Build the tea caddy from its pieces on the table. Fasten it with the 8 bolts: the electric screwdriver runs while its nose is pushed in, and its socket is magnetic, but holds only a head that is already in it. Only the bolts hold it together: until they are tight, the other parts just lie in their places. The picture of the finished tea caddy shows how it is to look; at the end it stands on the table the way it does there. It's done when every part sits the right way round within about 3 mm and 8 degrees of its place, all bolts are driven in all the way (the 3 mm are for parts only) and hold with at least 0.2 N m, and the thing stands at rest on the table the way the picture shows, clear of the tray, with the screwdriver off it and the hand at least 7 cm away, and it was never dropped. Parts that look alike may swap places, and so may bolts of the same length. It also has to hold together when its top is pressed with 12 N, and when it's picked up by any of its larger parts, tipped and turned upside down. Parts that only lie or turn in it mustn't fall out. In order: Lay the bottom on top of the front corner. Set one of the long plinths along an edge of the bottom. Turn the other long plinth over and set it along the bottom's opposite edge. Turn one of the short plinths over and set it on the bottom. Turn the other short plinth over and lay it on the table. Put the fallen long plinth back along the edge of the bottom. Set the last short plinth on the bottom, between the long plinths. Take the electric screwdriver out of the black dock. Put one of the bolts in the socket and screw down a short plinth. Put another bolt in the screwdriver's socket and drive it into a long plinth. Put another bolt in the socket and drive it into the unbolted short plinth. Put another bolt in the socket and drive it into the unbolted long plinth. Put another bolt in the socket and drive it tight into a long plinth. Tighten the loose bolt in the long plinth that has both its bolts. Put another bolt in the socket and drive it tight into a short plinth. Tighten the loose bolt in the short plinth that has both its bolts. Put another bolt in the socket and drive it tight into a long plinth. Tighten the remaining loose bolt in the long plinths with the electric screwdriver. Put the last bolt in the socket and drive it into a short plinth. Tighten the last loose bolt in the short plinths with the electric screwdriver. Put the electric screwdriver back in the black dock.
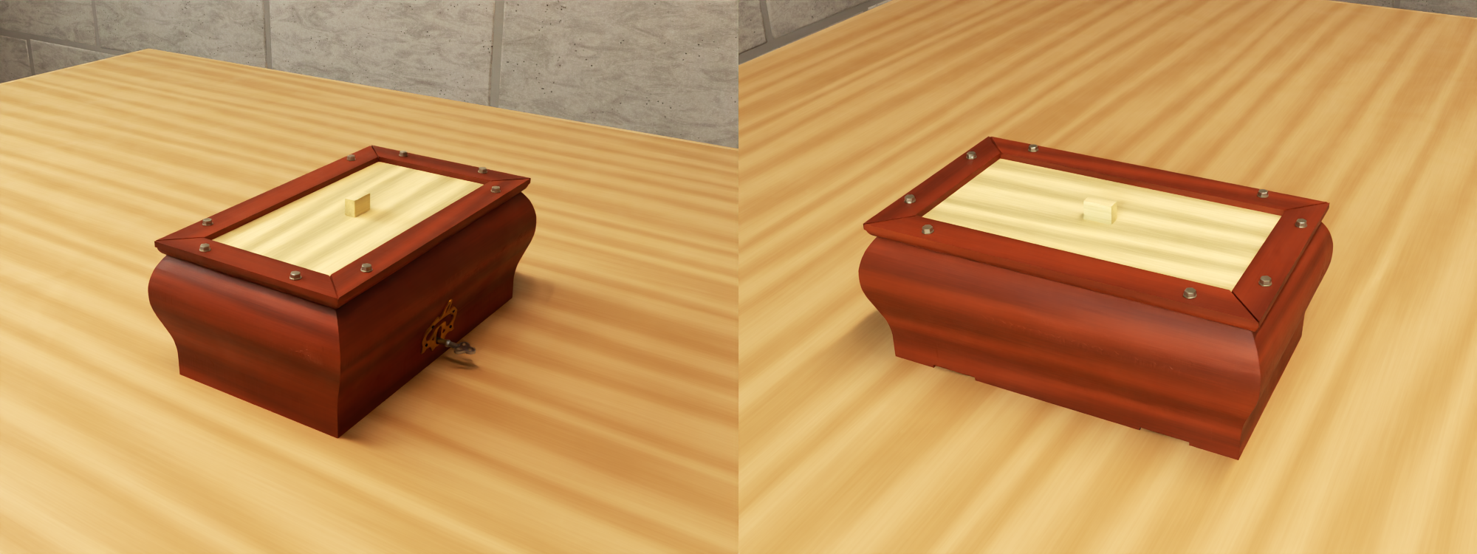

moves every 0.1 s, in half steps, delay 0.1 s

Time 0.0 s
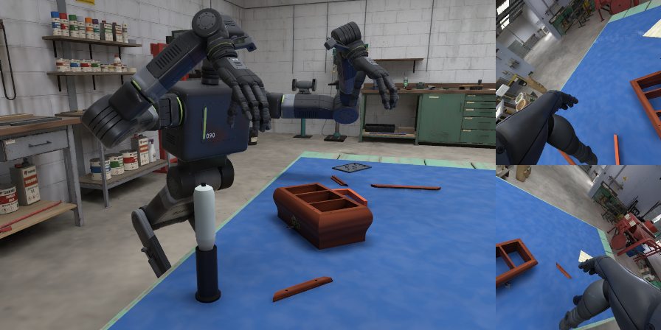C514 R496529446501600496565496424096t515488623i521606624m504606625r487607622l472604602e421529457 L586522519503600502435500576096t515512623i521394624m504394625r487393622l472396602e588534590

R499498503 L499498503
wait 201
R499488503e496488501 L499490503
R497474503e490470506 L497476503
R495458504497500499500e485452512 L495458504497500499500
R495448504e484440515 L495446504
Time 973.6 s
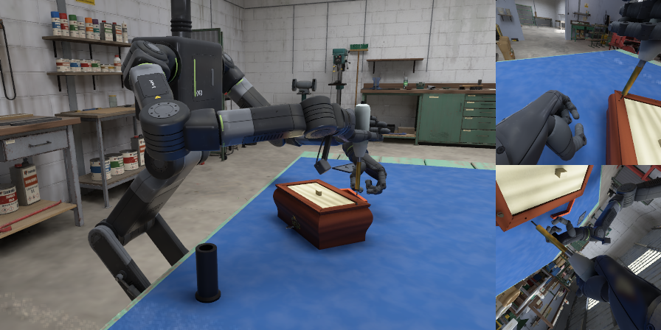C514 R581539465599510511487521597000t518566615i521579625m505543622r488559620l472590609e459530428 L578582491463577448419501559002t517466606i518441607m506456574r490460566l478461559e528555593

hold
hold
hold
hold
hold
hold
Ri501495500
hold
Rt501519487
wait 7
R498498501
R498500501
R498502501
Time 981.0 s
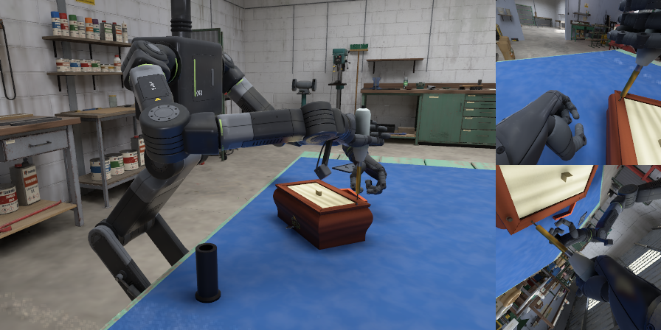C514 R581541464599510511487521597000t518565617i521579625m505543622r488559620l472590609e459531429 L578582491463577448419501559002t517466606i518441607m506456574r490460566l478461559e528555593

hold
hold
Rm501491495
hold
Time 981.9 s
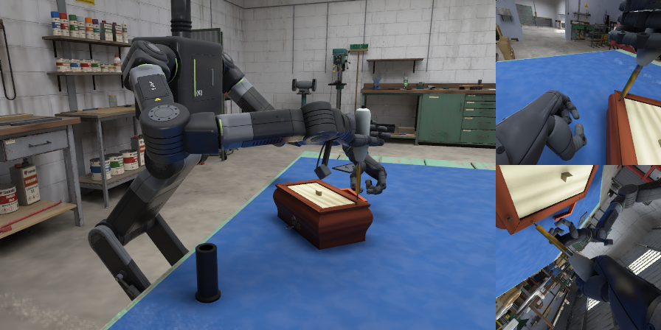C514 R581541464599510511487521597000t518565616i521579625m504543622r488559620l472590609e459531429 L578582491463577448419501559002t517466606i518441607m506456574r490460566l478461559e528555593

hold
R499494503
R499492503t501521486m501492496
R500492504
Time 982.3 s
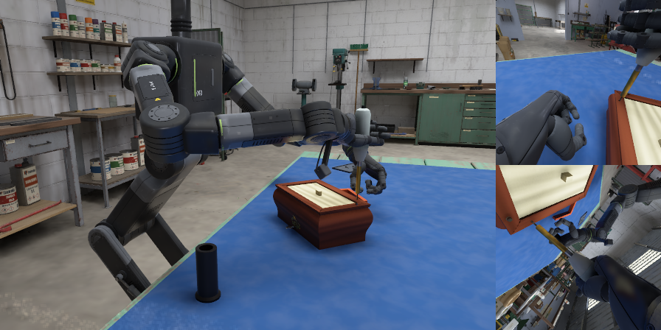C514 R581541464599510511487521597000t518565616i521579625m505543622r488559620l472590609e459531429 L578582491463577448419501559002t517466606i518441607m506456574r490460566l478461559e528555593

hold
R500496504
R499498503m501491495
hold
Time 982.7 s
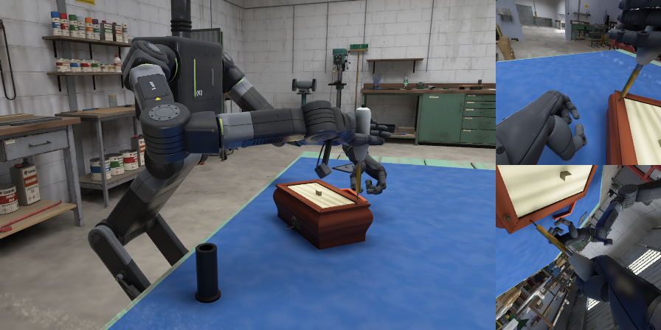C514 R581541464599510511487521597000t518565616i521579625m504543622r488559620l472590609e459531429 L578582491463577448419501559002t517466606i518441607m506456574r490460566l478461559e528555593

R497498503
Rm501492496
R497498503
hold
R498498501m501491495
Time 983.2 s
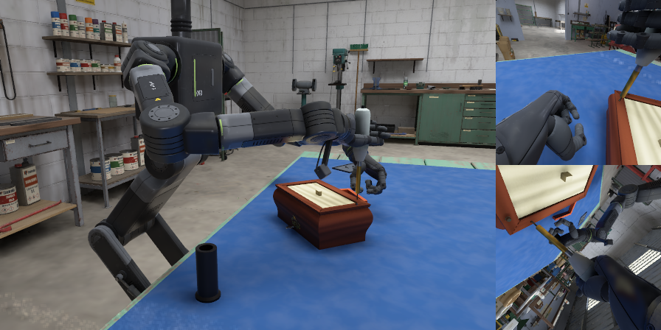C514 R581541464599510511487521597000t518565616i521579625m504543622r488559620l472590609e459531429 L578582491463577448419501559002t517466606i518441607m506456574r490460566l478461559e528555593

hold
hold
R501498502m501492496
R501498504
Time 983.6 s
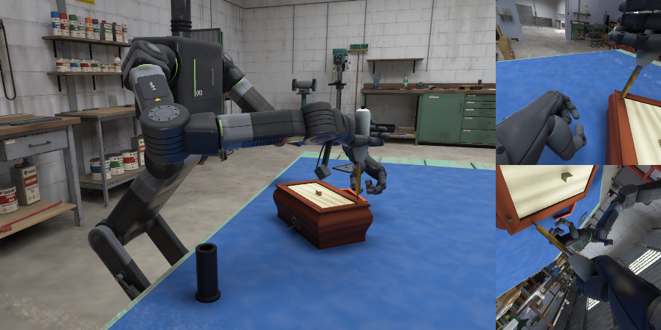C514 R581541464599510511487521597000t518565616i521579625m505543622r488559620l472590609e459531429 L578582491463577448419501559002t517466606i518441607m506456574r490460566l478461559e528555593

hold
R498498505i499496500
Rm501491495
hold
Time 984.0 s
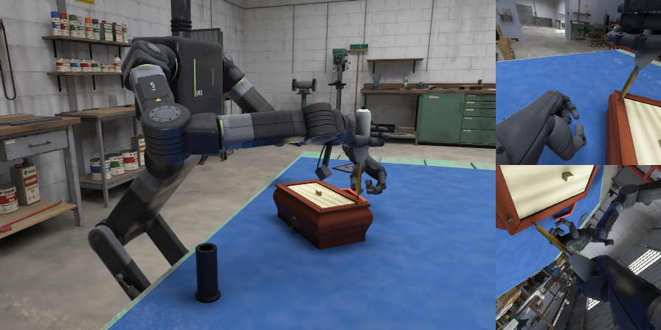C514 R581542464599510511487521597000t518565616i520579625m504543622r488559620l472590609e459532429 L578582491463577448419501559002t517466606i518441607m506456574r490460566l478461559e528555593

R497496503
R497498503m501492496
hold
R498498501
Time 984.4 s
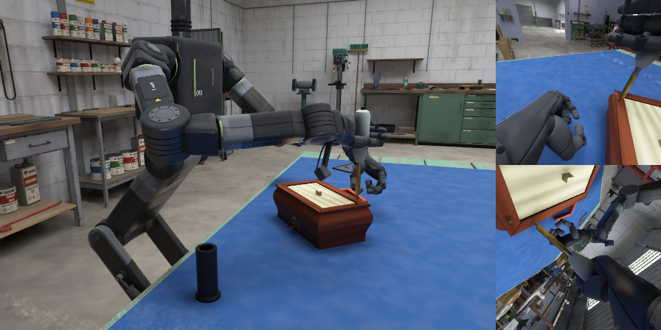C514 R581542464599510511487521597000t518565616i520579625m504543622r488559620l472590609e459532429 L578582491463577448419501559002t517466606i518441607m506456574r490460566l478461559e528555593

hold
Rm501491495
hold
hold
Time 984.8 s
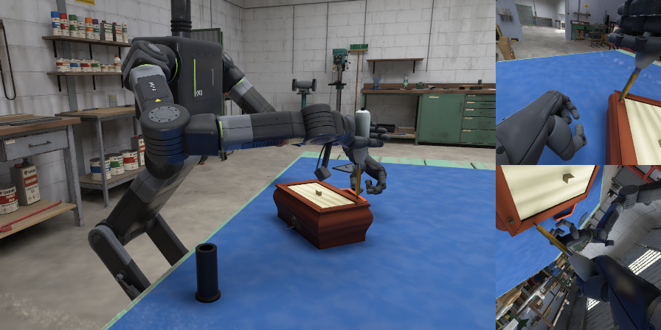C514 R581542464599510511487521597000t518565616i520579625m505543622r488559620l472590609e459532429 L578582491463577448419501559002t517466606i518441607m506456574r490460566l478461559e528555593

Ri501495501m501492496
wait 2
Ri500493500
Rl500501500
R499496503
hold
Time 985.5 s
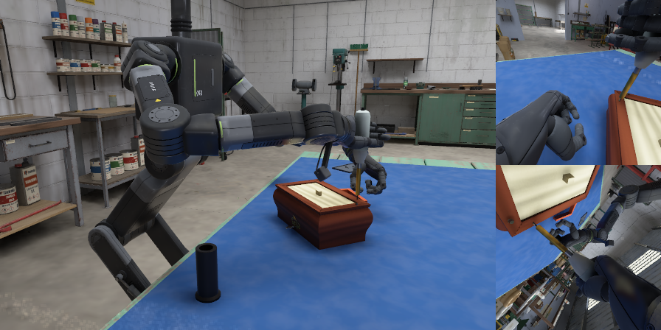C514 R581542464599510511487521597000t518565616i520580626m504543622r488559620l472591609e459532429 L578582491463577448419501559002t517466606i518441607m506456574r490460566l478461559e528555593

hold
hold
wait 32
R500498500
R500500500
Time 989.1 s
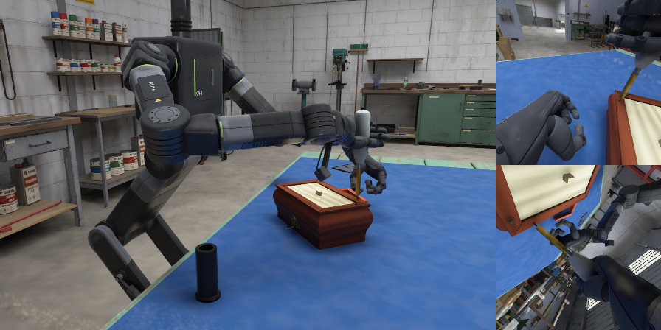C514 R581542464599510511487521597000t518565616i520580626m504543622r488559620l472590609e459532429 L578582491463577448419501559002t517466606i518441607m506456574r490460566l478461559e528555593

R500502500
R499502503
R499500503
R499498503
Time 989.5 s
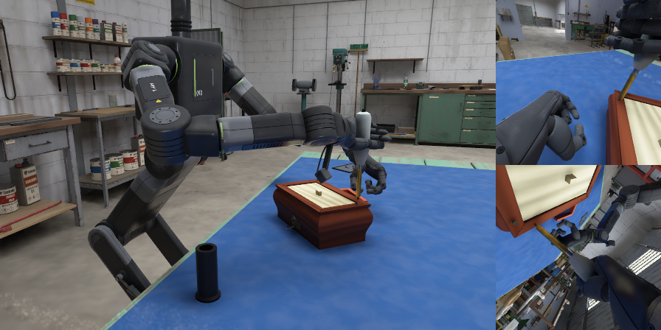C514 R581543464599510511487520597000t518565616i520580626m504543622r488559620l472590609e459532430 L578582491463577448419501559002t517466606i518441607m506456574r490460566l478461559e528555593

R498498501
hold
R498498501
hold
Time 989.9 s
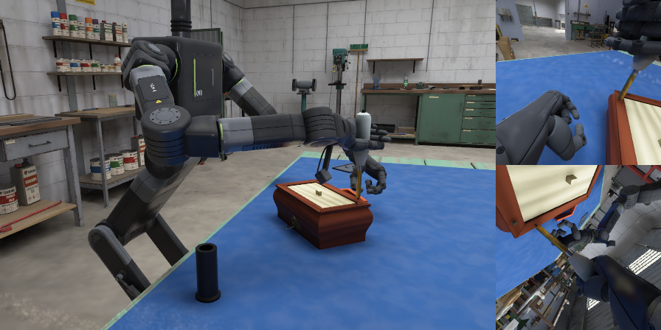C514 R581544463599510511487520597000t518565616i520580626m504543622r488559620l472590609e459533430 L578582491463577448419501559002t517466606i518441607m506456574r490460566l478461559e528555593

R501498502
R500498504
hold
R498496505
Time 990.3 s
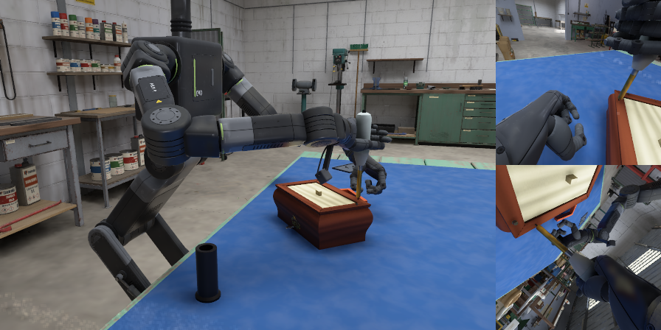C514 R581544464599510511487520597000t518565616i520580626m504543622r488559620l472590609e459532430 L578582491463577448419501559002t517466606i518441607m506456574r490460566l478461559e528555593

R497496503
R495496504
R496496501
R496496500
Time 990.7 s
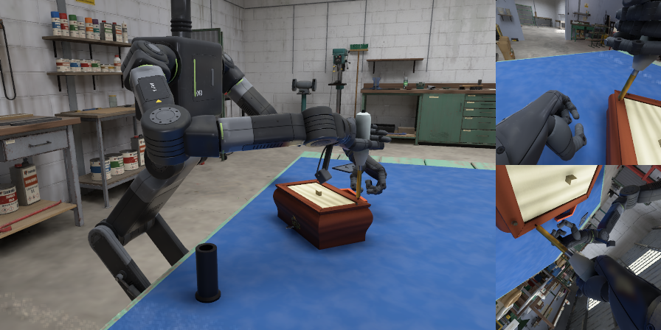C514 R581544464599510511487521597000t518565616i520580626m504543622r488559620l472590609e459532429 L579582491463577448419501559002t517466606i518441607m506456574r490460566l478461559e528555593

R497496499
R500496500
R503496501
hold
